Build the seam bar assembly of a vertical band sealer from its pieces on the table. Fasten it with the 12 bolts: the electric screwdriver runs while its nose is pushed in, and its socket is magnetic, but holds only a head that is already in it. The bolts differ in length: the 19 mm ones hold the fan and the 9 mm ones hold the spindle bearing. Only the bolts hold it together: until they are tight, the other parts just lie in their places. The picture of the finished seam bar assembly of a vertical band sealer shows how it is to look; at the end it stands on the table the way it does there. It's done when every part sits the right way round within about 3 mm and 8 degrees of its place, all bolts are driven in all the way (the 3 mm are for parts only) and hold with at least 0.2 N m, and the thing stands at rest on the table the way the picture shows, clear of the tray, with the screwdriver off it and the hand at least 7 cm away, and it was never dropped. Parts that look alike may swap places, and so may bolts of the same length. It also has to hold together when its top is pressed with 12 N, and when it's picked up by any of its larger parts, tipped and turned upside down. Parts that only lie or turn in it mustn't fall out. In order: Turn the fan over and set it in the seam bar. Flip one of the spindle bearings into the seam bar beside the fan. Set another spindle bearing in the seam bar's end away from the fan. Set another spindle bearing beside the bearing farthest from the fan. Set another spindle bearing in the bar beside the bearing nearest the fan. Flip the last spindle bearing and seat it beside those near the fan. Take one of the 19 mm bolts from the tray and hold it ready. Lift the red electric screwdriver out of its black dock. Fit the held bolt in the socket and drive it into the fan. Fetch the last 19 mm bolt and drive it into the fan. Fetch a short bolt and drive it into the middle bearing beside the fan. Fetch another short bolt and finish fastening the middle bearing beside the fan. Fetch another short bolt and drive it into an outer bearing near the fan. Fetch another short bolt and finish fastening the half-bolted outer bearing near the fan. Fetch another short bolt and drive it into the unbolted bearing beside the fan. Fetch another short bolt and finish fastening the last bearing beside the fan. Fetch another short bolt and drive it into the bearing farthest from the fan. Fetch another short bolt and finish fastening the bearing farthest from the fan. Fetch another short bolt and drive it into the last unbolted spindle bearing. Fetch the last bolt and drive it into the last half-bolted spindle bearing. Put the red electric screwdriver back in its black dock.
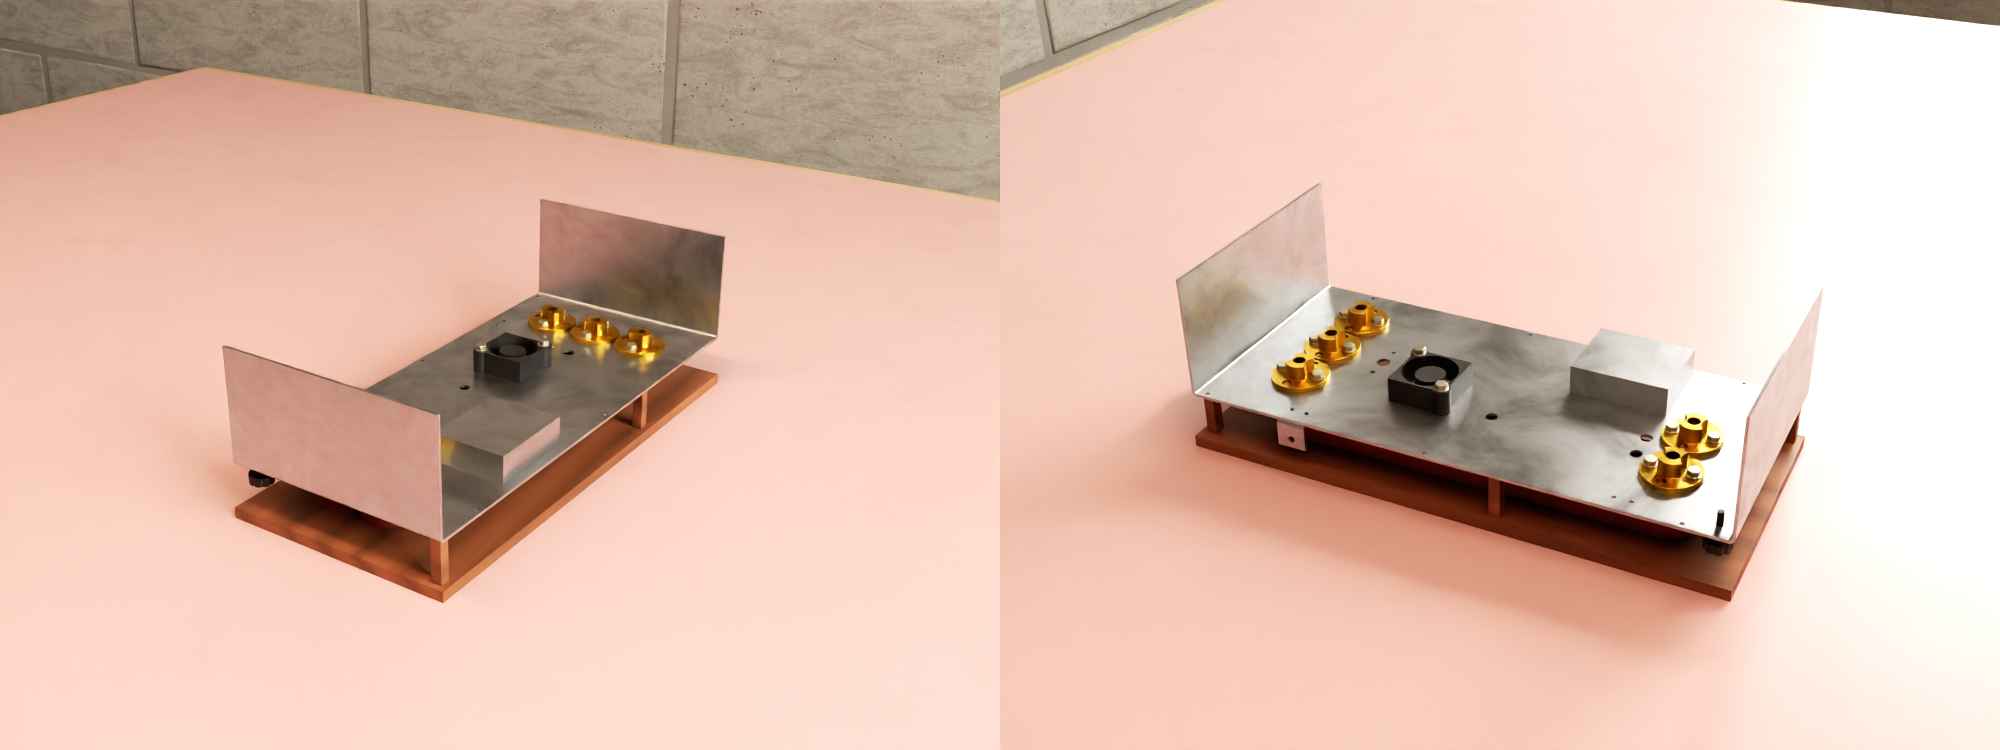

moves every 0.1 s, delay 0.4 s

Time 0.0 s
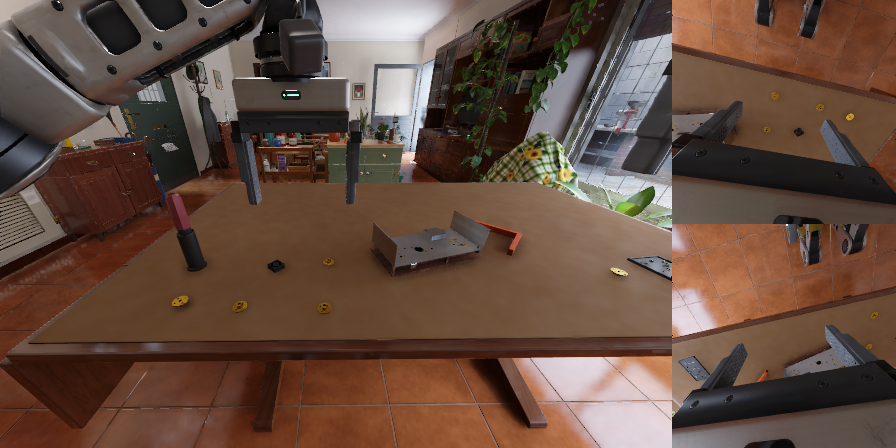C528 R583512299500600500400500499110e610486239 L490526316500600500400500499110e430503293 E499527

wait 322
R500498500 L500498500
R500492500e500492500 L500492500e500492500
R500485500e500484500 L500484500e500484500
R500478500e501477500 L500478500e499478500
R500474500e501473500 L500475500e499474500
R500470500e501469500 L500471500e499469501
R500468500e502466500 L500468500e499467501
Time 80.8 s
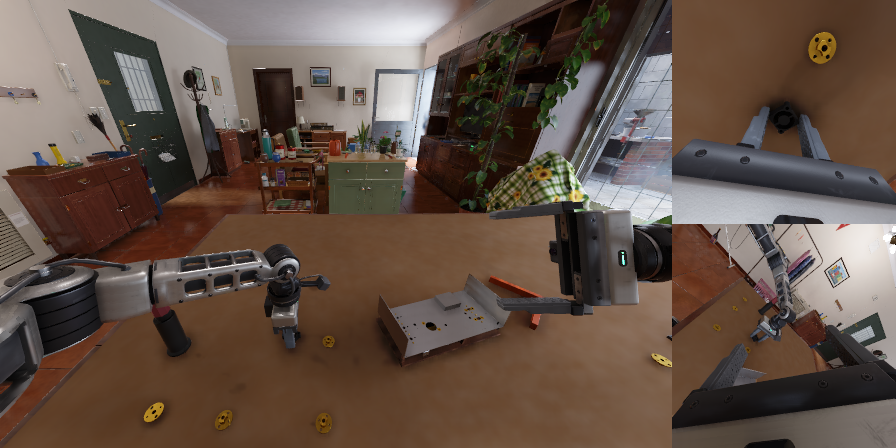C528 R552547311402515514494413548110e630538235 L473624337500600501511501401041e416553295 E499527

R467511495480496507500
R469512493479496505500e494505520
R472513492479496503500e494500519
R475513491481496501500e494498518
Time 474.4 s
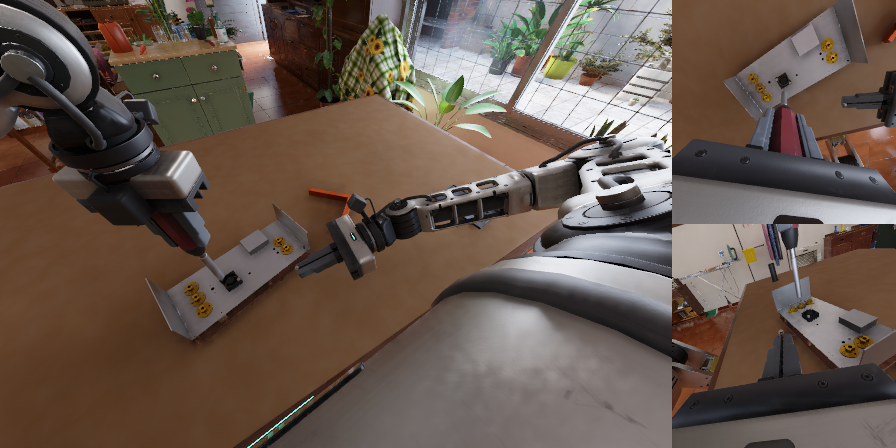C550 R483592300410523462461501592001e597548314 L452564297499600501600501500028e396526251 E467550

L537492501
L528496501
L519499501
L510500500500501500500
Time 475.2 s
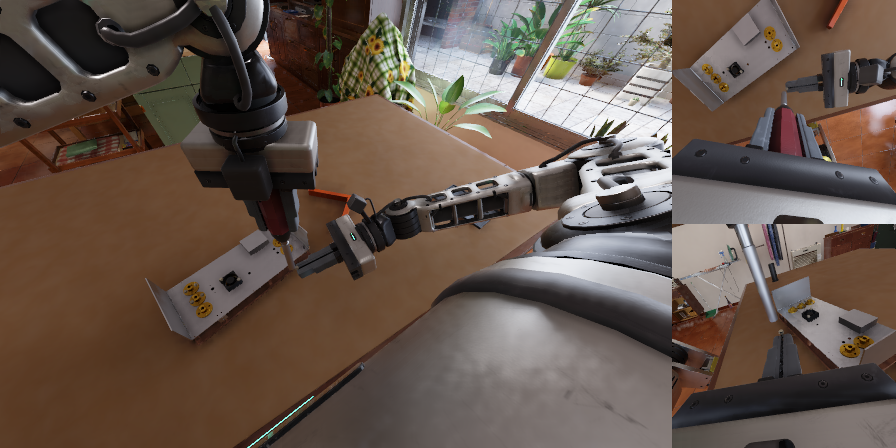C550 R483592300410523462461501592001e597548314 L482557298500600500600500497028e418519268 E467550

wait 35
L500499500500501500500
L501500502500506500500
L501501503500511500500
L501502503500513500500
L501502503500514500500
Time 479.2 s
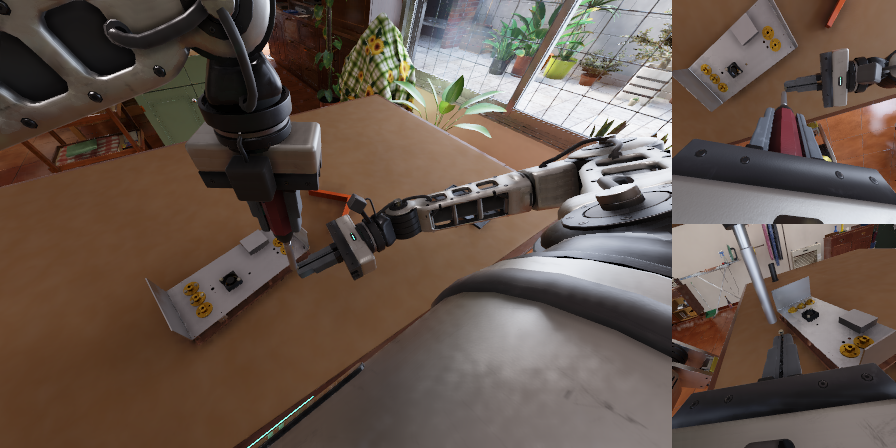C550 R483592300410523462461501592001e597548314 L483557298500600500600500496028e419519269 E467550

L501503503500514500500
L501503502500513500500
R500499500 L500502501500508499500
L500502501
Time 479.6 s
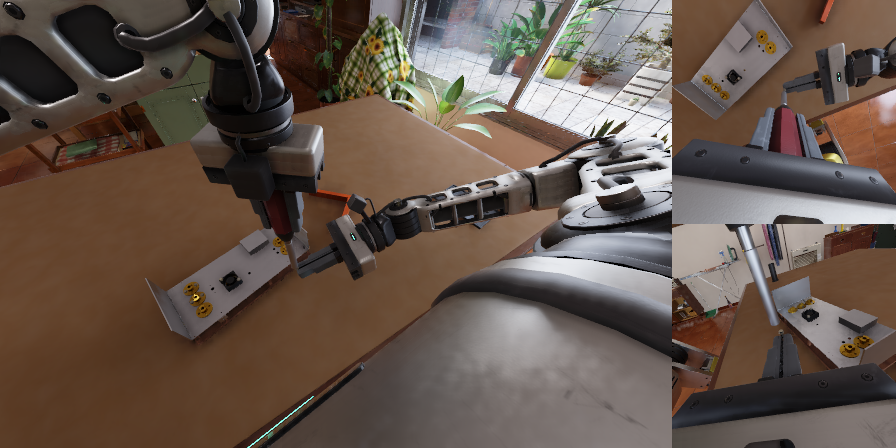C550 R483592300410523462461501592001e597548314 L483558299500600500598500482028e419520269 E467550

L500502500
L500502500
L500502500
L500502500500499501500
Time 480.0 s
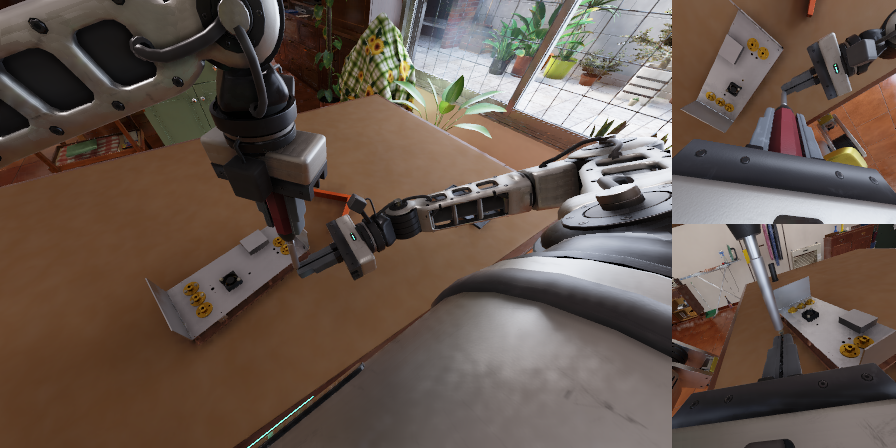C550 R483592300410523462461501592001e597548314 L483559300500600500594500465028e420521270 E467550

L500502500500493501500
R500499500 L499501500500487500500
L499501500500494500500
L500501499500506500500
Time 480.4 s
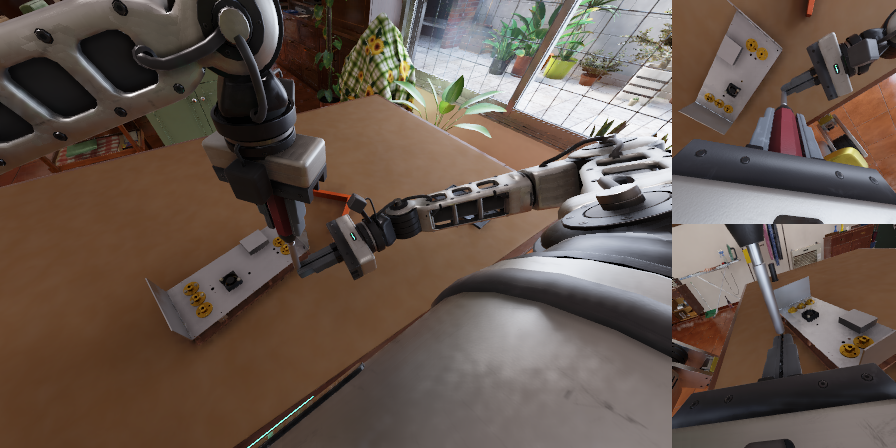C550 R483592300410523462461501592001e597548314 L483560300501600500594499465028e420522269 E467550

L501501499500514500500
L501500499500517500500
L501500500500515500500
L501499500500509500500
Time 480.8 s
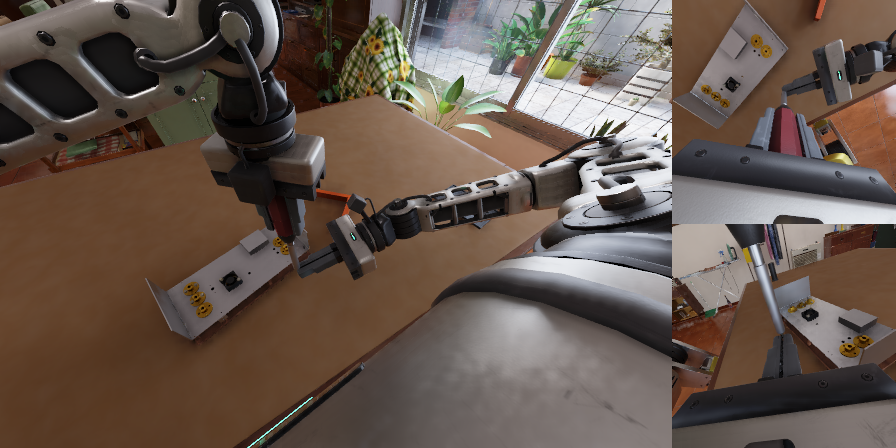C550 R483592300410524462461501592001e597548314 L483561300500600500597500475028e420521269 E467550

L500499500500498499500
L500500500500489499500
L500500500500490500500
hold
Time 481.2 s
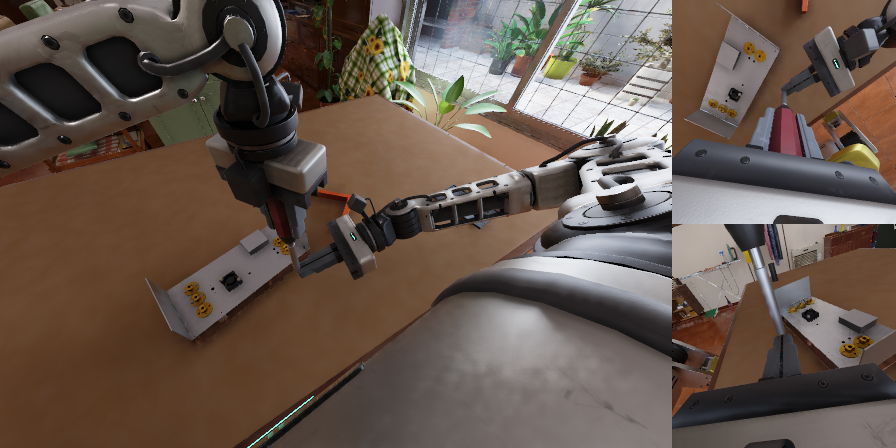C550 R483592300410523462461501592001e597548314 L483561300500600500589500455028e420522270 E467550

L500499500500499500500
hold
Le497485497
hold
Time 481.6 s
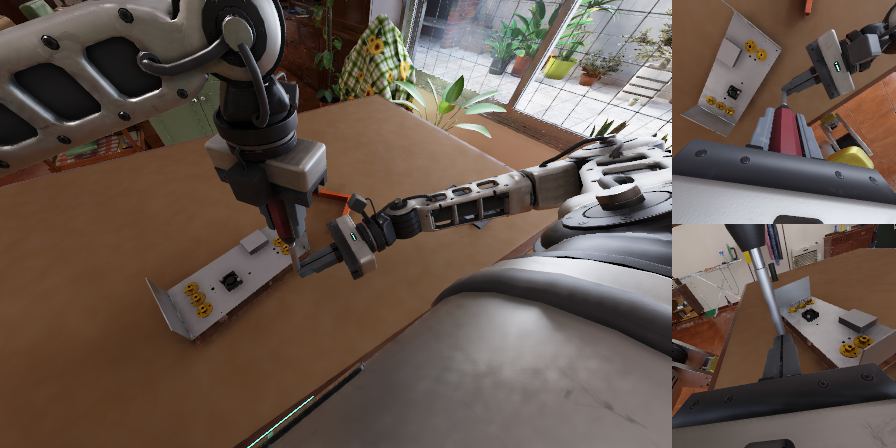C550 R483592300410523462461501592001e597548314 L483561300500600500593500463028e420522270 E467550

hold
hold
hold
hold
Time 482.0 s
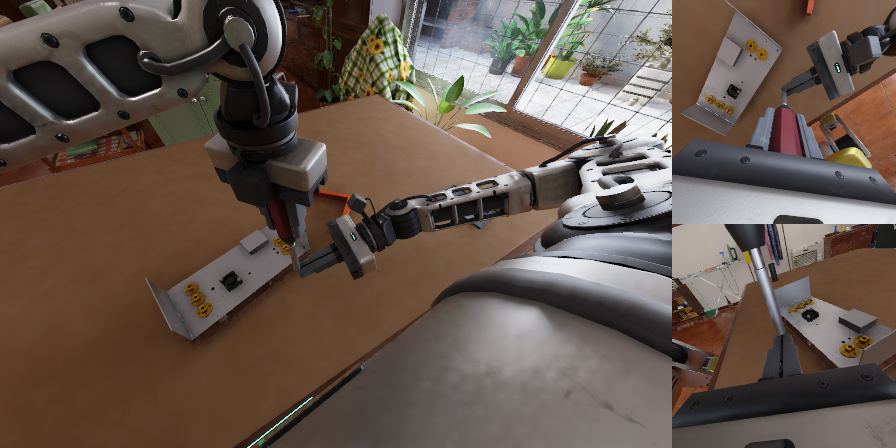C550 R483592300410523462461501592001e597548314 L483561300500600500593500463028e419519269 E467550

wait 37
R500500500500500500514
R500500500500500500508
hold
R503500501499500499500 L498498499
R508500504498500498500 L495495499
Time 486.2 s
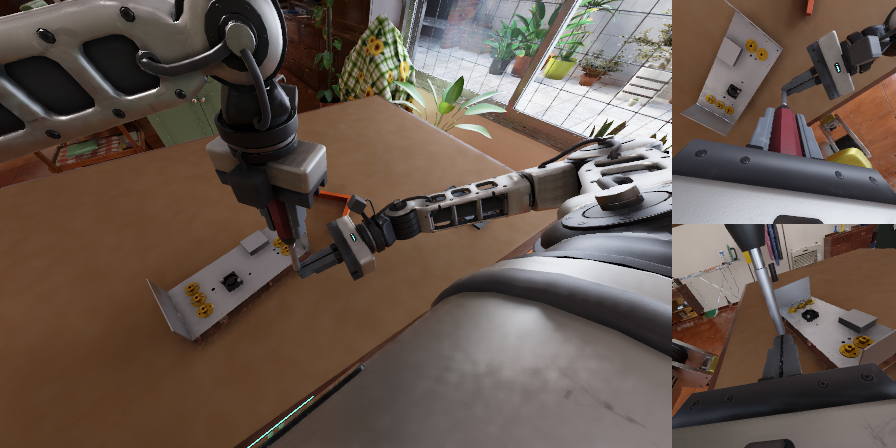C550 R483593300410523462461501592001e597548314 L483561300500600500593500463028e419518269 E467550

R514500509494502495500 L487494497
R520501514488505490500 L478495494e481490487
R526502518482508484500 L468499491e472489480
R532503520476510479505 L459503489
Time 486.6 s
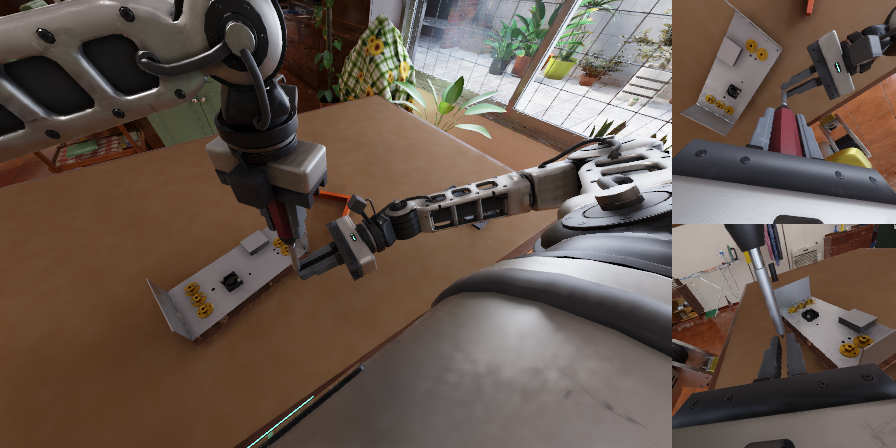C550 R484593300410523462461502592009e597548314 L483561300500600500593500463028e419518269 E467550

R534502523472513477500 L455506487
R533502524470516475497 L453508486499500500500
R532503525469518474500 L454510488
R532504526470520474500 L457514489
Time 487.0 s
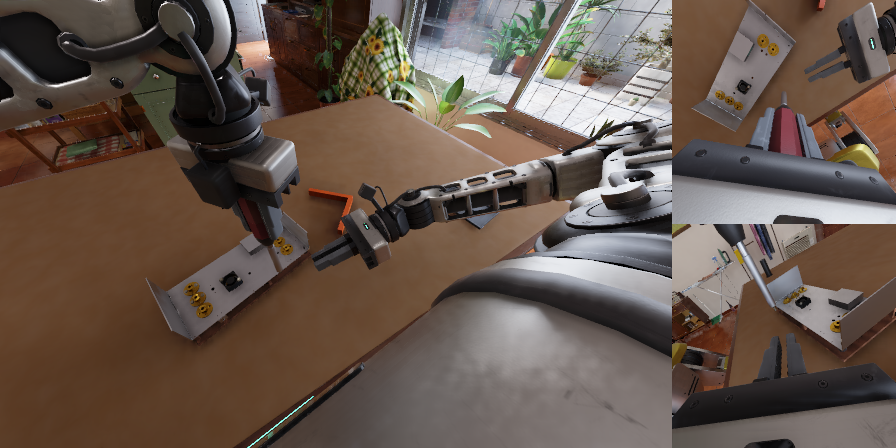C550 R492593306412530464470523593009e601540311 L474559298500600501593500463028e411515263 E467550

R533504527471522475500 L464517491
R533502526472523475500 L472518492
R533502525473525476500 L480516495
R533503524475527476500 L489513497
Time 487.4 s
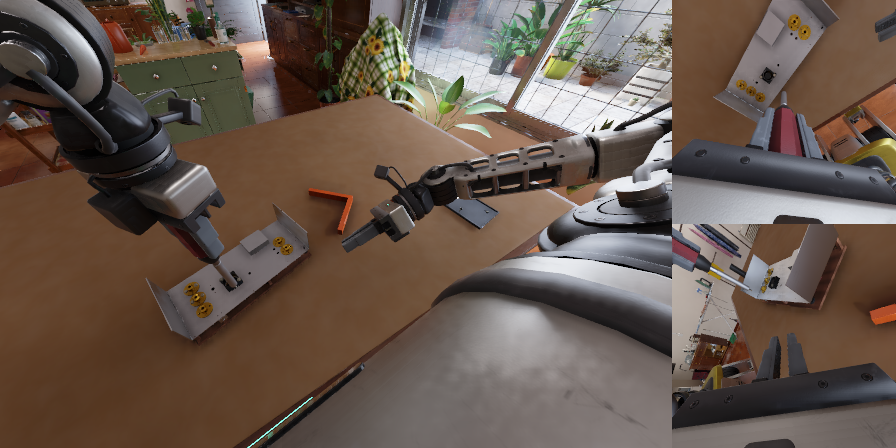C550 R507594316418546466506565575011e606530307 L454563292500600500593500463028e396519251 E467550

R534503523476528477500e504494493 L496507499
R535503523477529477500
R536502522478531478500 L500500500
R537503521479532478500
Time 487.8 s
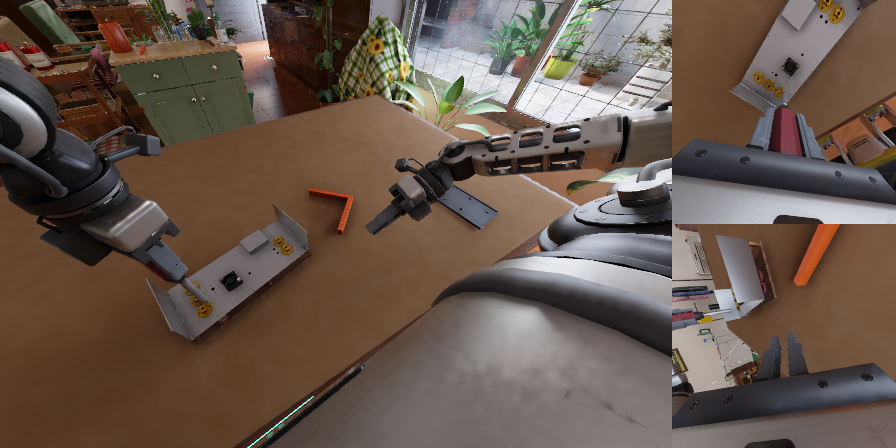C550 R521595327427562470552578534011e609525303 L441571289500600500593500463028e388524241 E467550

R537503518481533479500
R539504516483535479500
R540503515484536480500 L500499500
R540502514486537481500
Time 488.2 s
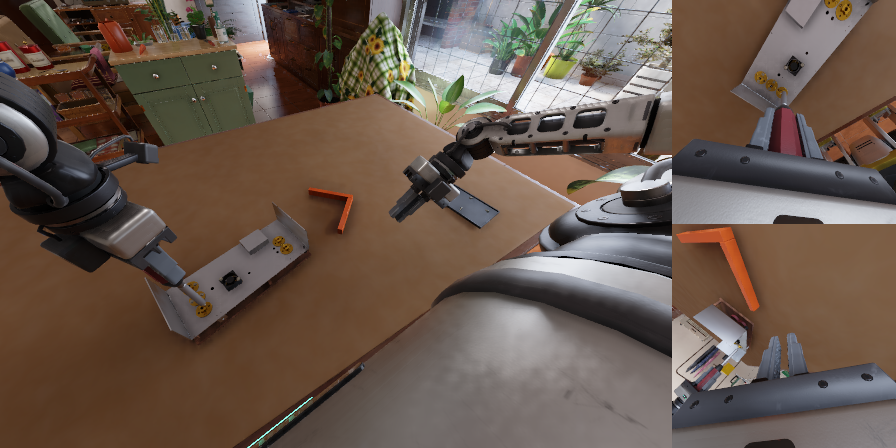C550 R536596337439575475579557479011e610521300 L440572289500600500593500463028e388525240 E467550

R541502513488537482500e502491494
R542502513489538482500
R542502513490539483500
R542502512492540483500
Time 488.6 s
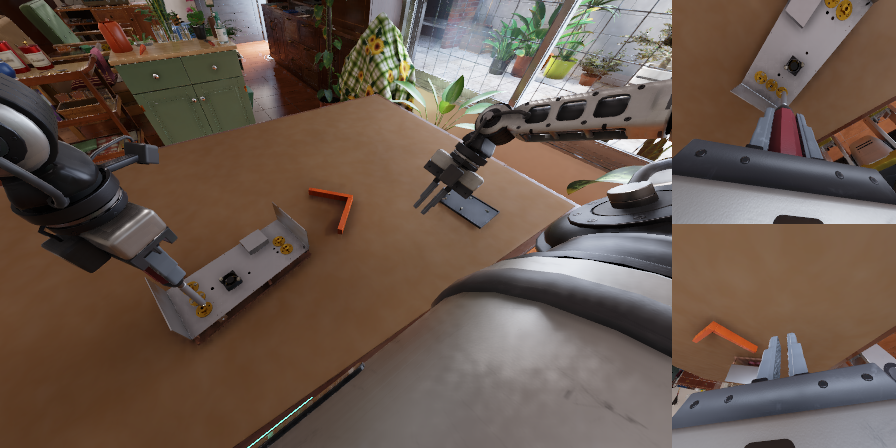C550 R553597344453586481567521429011e611517298 L440573289500600500593500463028e388525240 E467550

R542501511494540484500
R542502509496541485500
R542504509498541486500
R540505511500539487500
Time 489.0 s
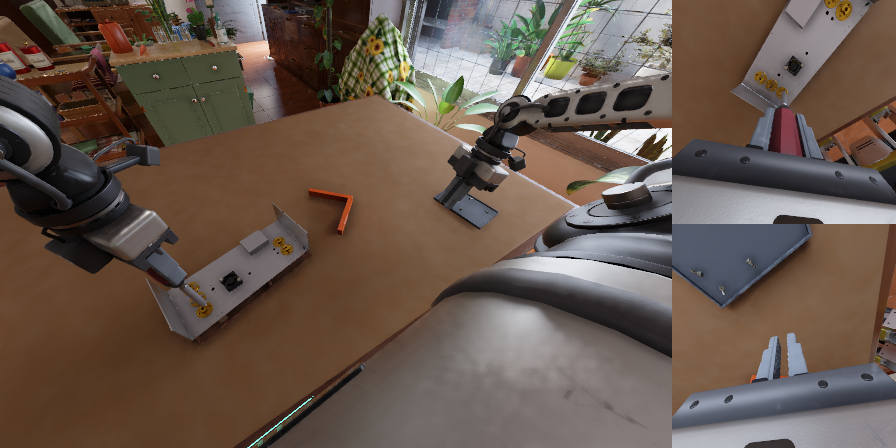C550 R571599350469594488520494402011e611514297 L440573289500600500593500463028e388525240 E467550

R536508511501534489500
R530511509501528491500
R521512506501519494500
R512511503501510497500 L500499500
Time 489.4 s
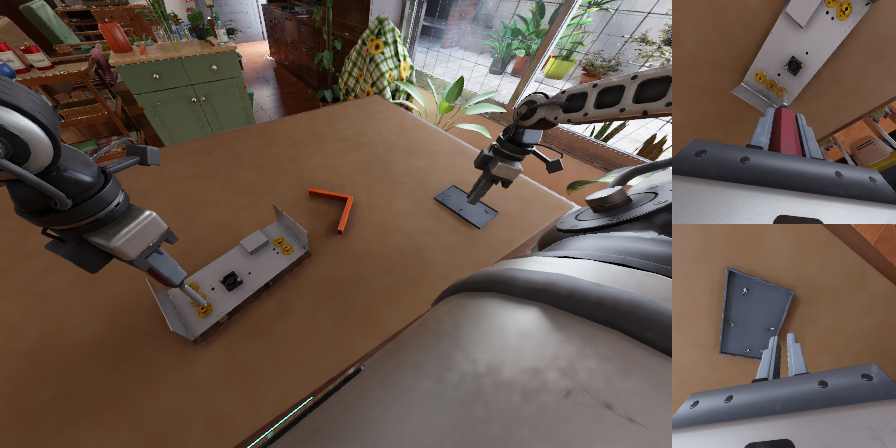C550 R589600354486599495458490410011e610509296 L440573289500600500593500463028e388525240 E467550

R506507500501504499500
R502503500
hold
hold
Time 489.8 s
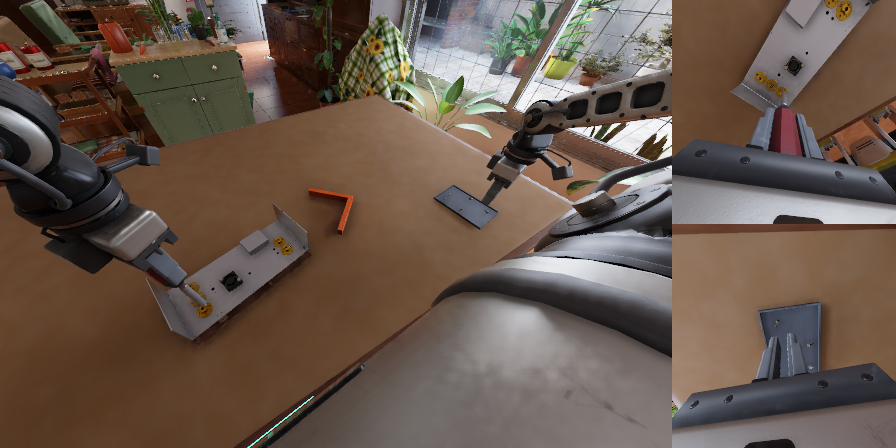C550 R602604358499600499424499435011e609509298 L440573289500600500593500463028e388525240 E467550

hold
hold
hold
hold
hold
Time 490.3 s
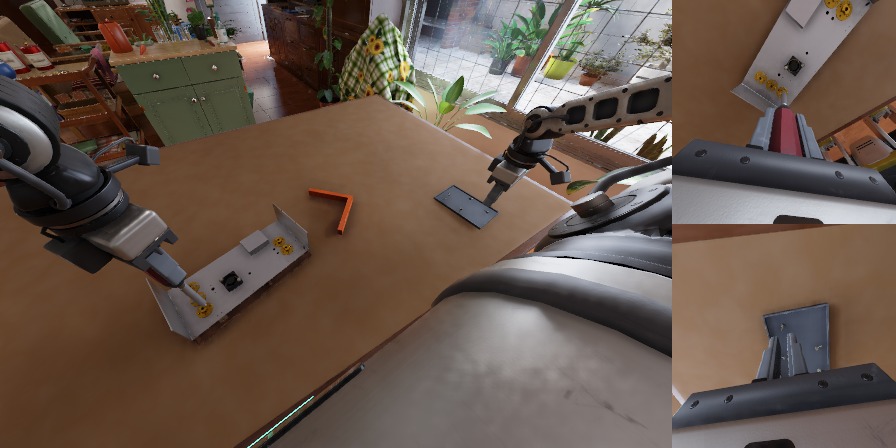C550 R604606358500600500422500438011e609510299 L440573289500600500593500463028e388525240 E467550

hold
hold
hold
hold
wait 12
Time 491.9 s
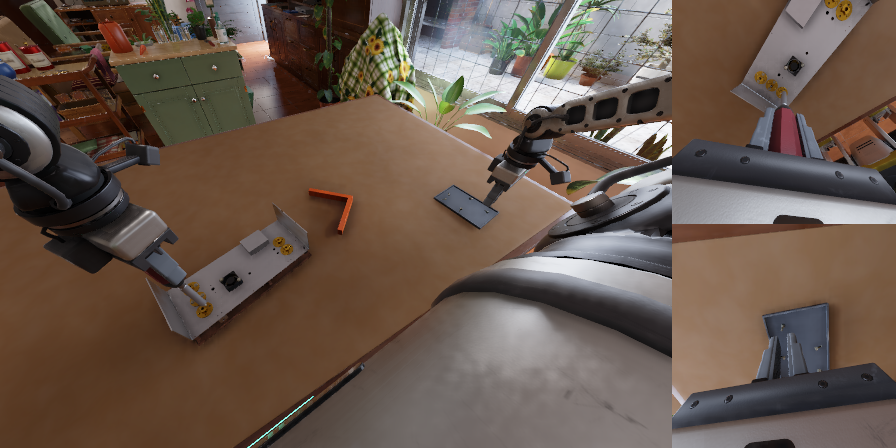C550 R604606358500600500422500438011e609510299 L440573289500600500593500463028e388525240 E467550

hold
hold
hold
hold
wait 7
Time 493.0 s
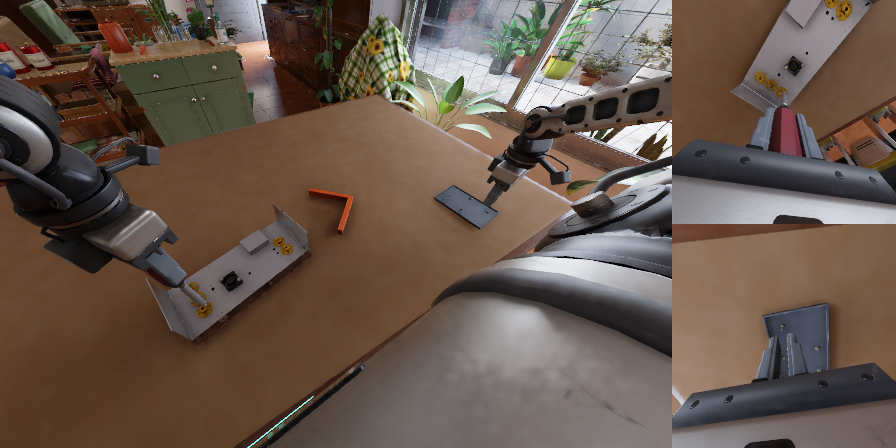C550 R604606358500600500422500438011e609510299 L440573289500600500593500463028e388525240 E467550

hold
hold
hold
hold
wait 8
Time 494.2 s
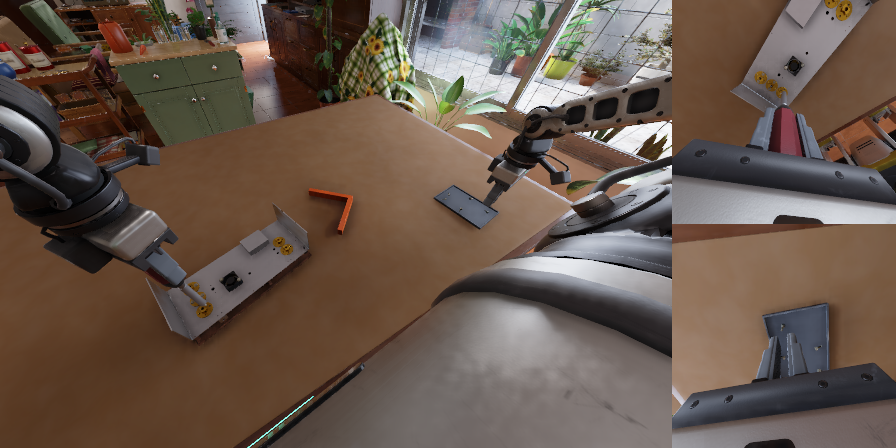C550 R604606358500600500422500438011e609510299 L440573289500600500593500463028e388525240 E467550

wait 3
R500501500
R500502500499501500500 L501501501
R500505500 L501502502
R500507501500501500500 L501503502
R500509500500501500500 L501503501
R500511500 L501503500
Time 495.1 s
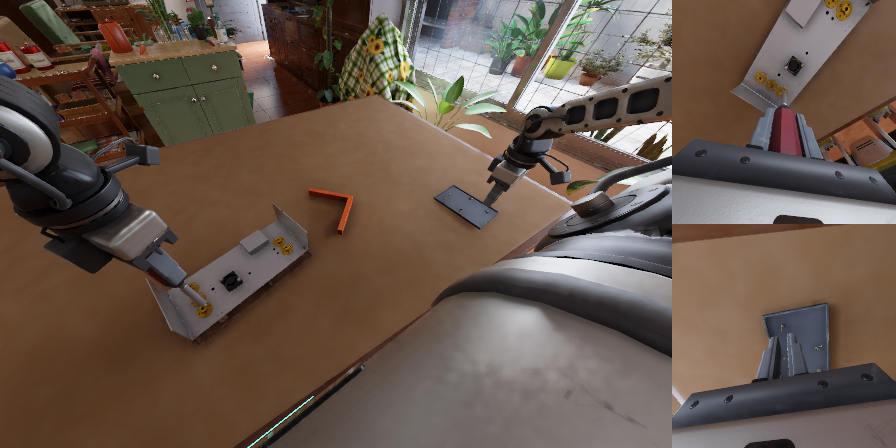C550 R604606358500600500422500438011e609510299 L440573289500600500593500463028e388525240 E467550

R500511500500501500500 L500503500
R500509500 L500503500
R500506500 L500503500
R500504500 L500502500
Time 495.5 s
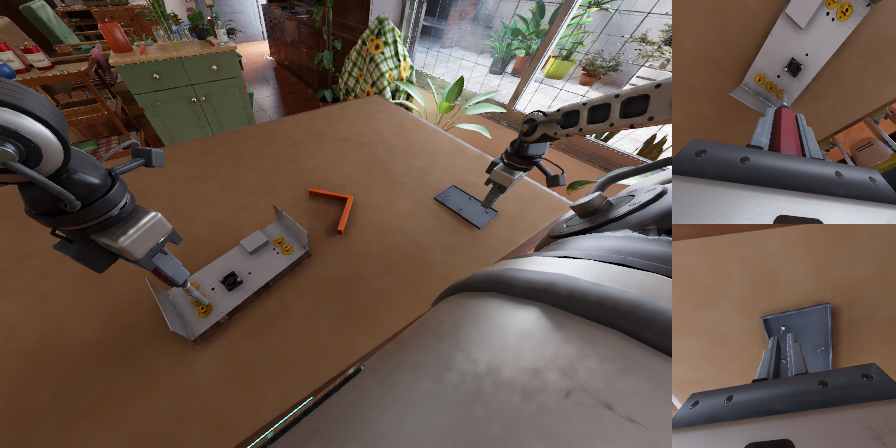C550 R604609359500600499421499439011e609512300 L440574289500600500593500463028e388526240 E467550

R500503500 L500501500
hold
R500501500500500500489
hold
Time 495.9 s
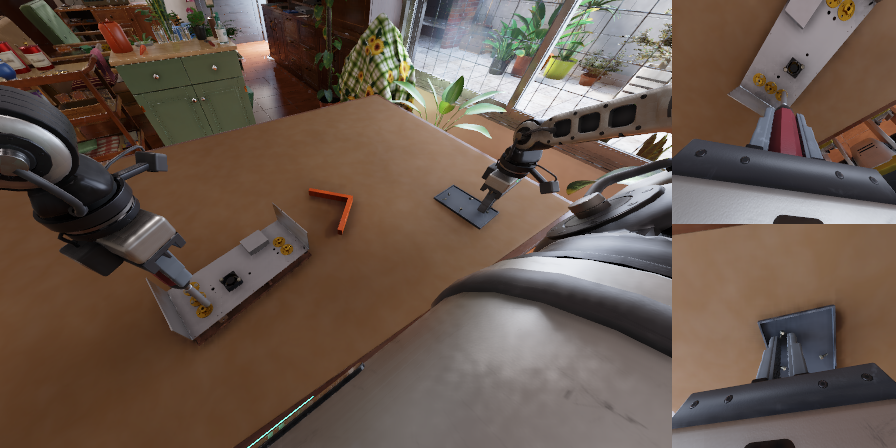C550 R604613359500600499420499440011e609514301 L441576289500600500593500463028e388527240 E467550

hold
hold
hold
hold
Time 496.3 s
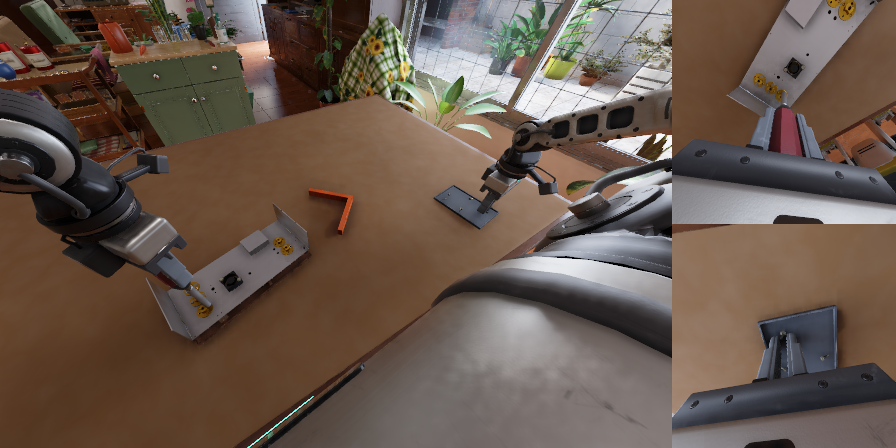C550 R604613359500600500420499440010e609515301 L441577289500600500593500463028e388527240 E467550

hold
hold
hold
Re494493506 Le501514501
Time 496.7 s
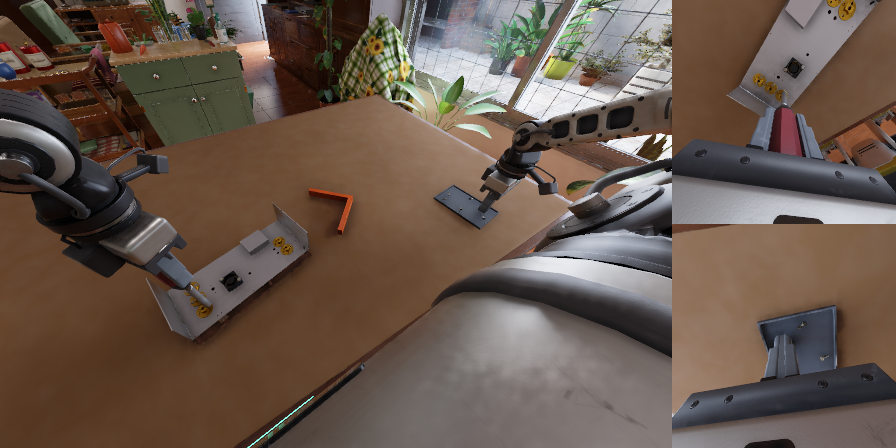C550 R604613359500600499420499440000e609515301 L441577289500600500593500463028e388527240 E467550

hold
hold
hold
hold
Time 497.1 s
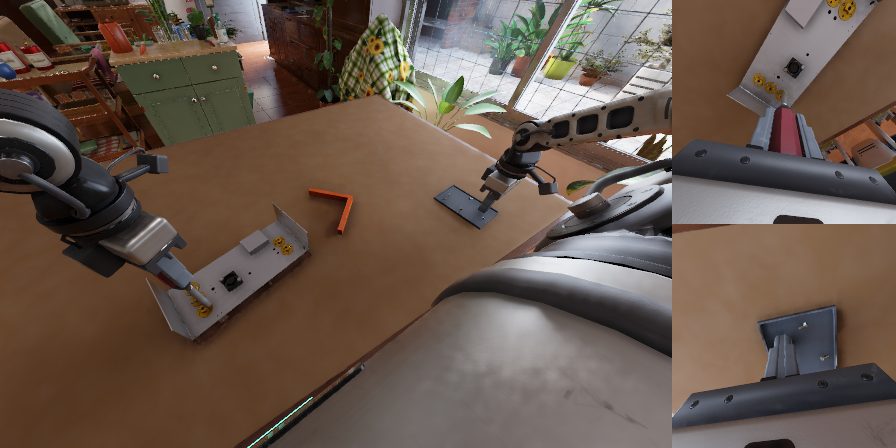C550 R604613359500600499420499440000e609515301 L441577289500600500593500463028e388527240 E467550

hold
hold
hold
hold
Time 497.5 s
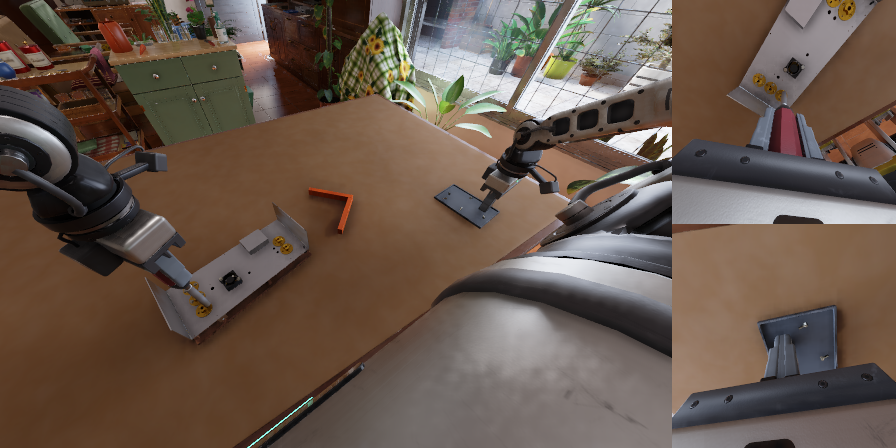C550 R604613359500600499420499440000e607512303 L440576289500600500593500463028e388530241 E467550

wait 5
L500502500
L500504500
L500506500
L500507500
L500507500
hold
hold
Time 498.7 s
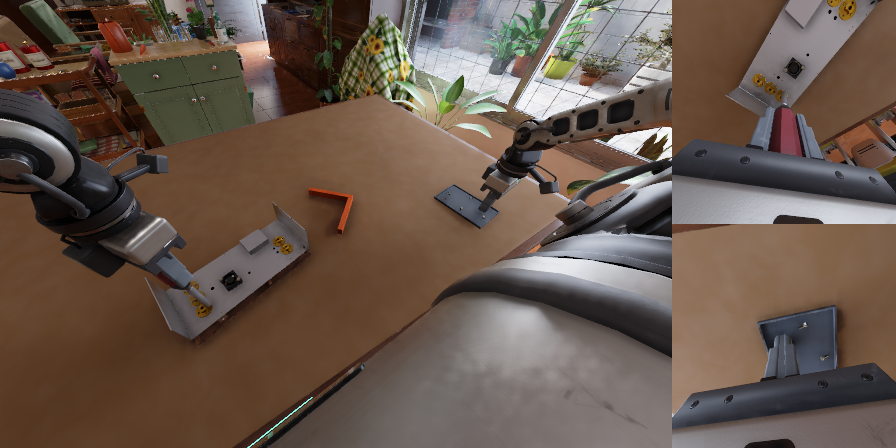C550 R604613359500600500420499440000e607512303 L440577289500600500593500463028e388530240 E467550

hold
hold
hold
Le500507500
